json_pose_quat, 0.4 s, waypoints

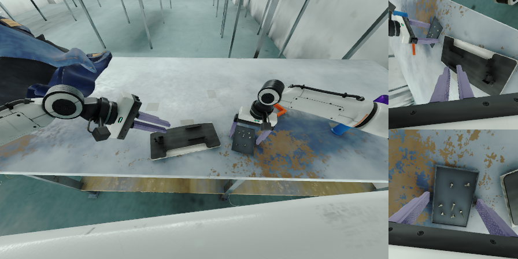R 441 -274 14, 0 0 -100, 40 92 0, 114. L 436 70 154, 19 -69 -70, -42 58 -70, 16. Base. Head -6 54. Camera 143 -8 526, 59 -6 -81, -10 -99 0
{"right": {"position": [0.441, -0.274, 0.014], "rotation": [0.001, 0.206, 0.979, 0.002], "gripper": 0.114}, "left": {"position": [0.436, 0.070, 0.154], "rotation": [0.005, -0.236, 0.890, -0.390], "gripper": 0.016}, "base": [0.000, 0.000, 0.000], "head": [-0.105, 0.942]}

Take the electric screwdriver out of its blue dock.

{"right": {"position": [0.439, -0.274, 0.088], "rotation": [0.000, 0.206, 0.979, 0.001]}}
